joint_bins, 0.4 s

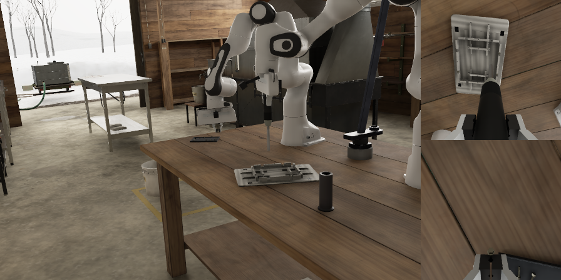R joints -66 12 21 151 28 29 47, 358 -612 69, 11 32 -94, 88 -46 -5, 2. L joints 29 4 22 121 -3 53 32, 421 -65 284, 3 0 -100, -34 -94 -1, 32. Camera 1281 1202 523, -42 -87 -24, -89 45 -6

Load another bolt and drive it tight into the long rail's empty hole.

115 122 157 139 192 169 83 0 143 161 134 74 113 153 153 1
